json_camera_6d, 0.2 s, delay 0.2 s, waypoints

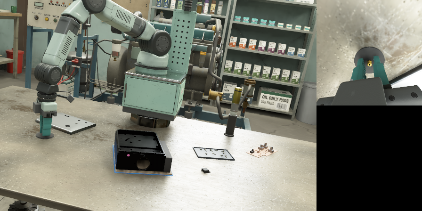R -430 98 1282, -13 96 26, -57 -29 77, 20. Camera 501, 14 -96 -26
{"arm": {"position": [-0.430, 0.098, 1.282], "rotation": [-0.807, 0.046, -0.589, -0.575, -0.287, 0.766], "gripper": 0.020}}

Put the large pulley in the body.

{"arm": {"position": [-0.430, 0.097, 1.282], "rotation": [-0.808, 0.045, -0.588, -0.573, -0.293, 0.765], "gripper": 0.010}}
